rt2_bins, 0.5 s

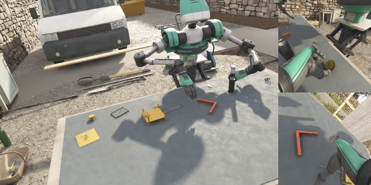R 512 -268 857, 0 0 -100, 100 0 0, 96, tips 15 -36 106, 21 130 107, 4 130 108, -13 131 104, -30 124 85. L 372 192 804, -64 13 -76, 22 97 -2, 26, tips 15 -18 124, 15 -75 125, 6 -43 74, -10 -41 66, -21 -39 60. Base. Camera 1608 -823 1563, -86 17 -47, 26 96 -14

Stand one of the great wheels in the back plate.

0 128 128 128 128 128 128 0 128 128 128 128 128 128 128 128 128 128 128 128 128 128 128 120 130 119 128 127 123 185 128 128 128 128 128 128 128 128 128 128 128 128 128 128 128 128 128 128
